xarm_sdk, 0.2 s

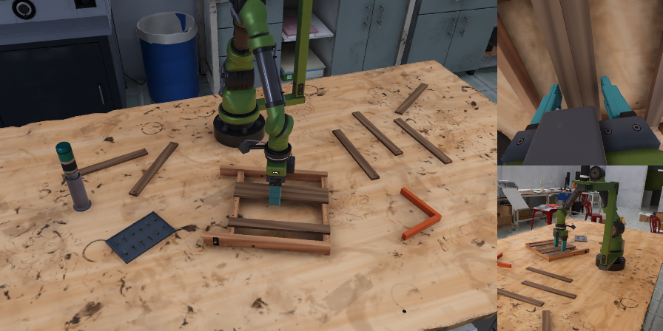R 336 3 32, 0 0 -100, 92 -40 0, 66. Camera 1163 -335 857, -74 23 -64, 30 95 0
arm.set_servo_cartesian([336.4, 2.9, 32.4, -179.9, 0.0, 66.5])
arm.set_gripper_position(596)

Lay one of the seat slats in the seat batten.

arm.set_servo_cartesian([336.3, 2.9, 32.7, -179.9, -0.1, 66.4])
